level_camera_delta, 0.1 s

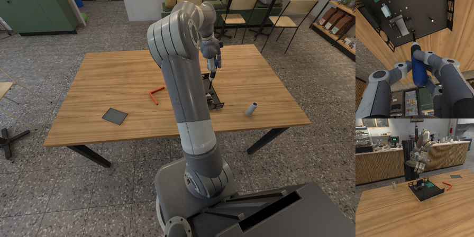R 216 514 700, 37 93 4, 19 -12 97, 25, tips 0 -17 175, 30 5 173, 0 32 180, -30 8 175. Base. Head -22 57. Camera 780, 0 84 55, 100 0 0

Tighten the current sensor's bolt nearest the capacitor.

R500517500500500500485t500519491i500500500m500468489r500497499 B500500500 E500500
